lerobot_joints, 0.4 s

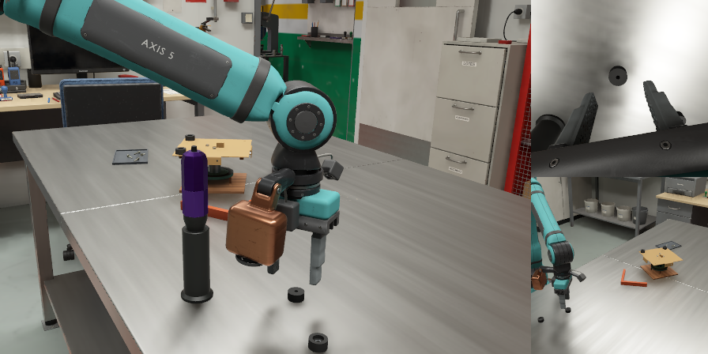R joints 24 1 115 0 64 125, 583 -230 52, 0 0 -100, 52 -85 0, 56. Base. Camera 198 -794 398, 49 82 -29, 86 -51 2
{"j1.pos": 23.8, "j2.pos": 0.8, "j3.pos": 114.8, "j4.pos": 0.1, "j5.pos": 64.2, "j6.pos": 124.5, "grip.pos": 50, "forward.pos": 0.0, "left.pos": 0.0, "turn_left.pos": 0.0}

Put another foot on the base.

{"j1.pos": 23.6, "j2.pos": 1.1, "j3.pos": 114.5, "j4.pos": -0.5, "j5.pos": 64.8, "j6.pos": 125.0, "grip.pos": 32, "forward.pos": 0.0, "left.pos": -0.2, "turn_left.pos": 0.0}
